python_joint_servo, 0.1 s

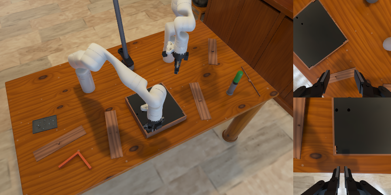R joints 9 51 -29 65 23 71 144, 611 -105 901, -1 -1 -100, -1 100 -1, 10. L joints 13 8 -14 108 2 64 98, 362 184 1016, 0 0 -100, -81 59 0, 58. Camera 1078 -391 1966, -51 27 -82, 45 89 1
right.servo_j([0.157, 0.886, -0.506, 1.127, 0.407, 1.235, 2.517])
right.gripper.move(0.010)
left.servo_j([0.225, 0.140, -0.249, 1.892, 0.036, 1.116, 1.712])
left.gripper.move(0.058)

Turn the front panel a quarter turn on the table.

right.servo_j([0.166, 0.912, -0.500, 1.104, 0.416, 1.220, 2.517])
left.servo_j([0.260, 0.141, -0.243, 1.927, 0.037, 1.080, 1.509])
left.gripper.move(0.056)
